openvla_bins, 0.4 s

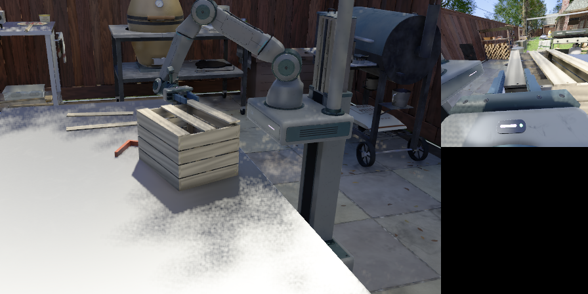R -114 -180 1666, 56 32 -76, -83 19 -53, 42. Base. Camera 662, 2 -93 -37

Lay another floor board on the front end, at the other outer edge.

128 128 128 128 128 128 133 128 128 128
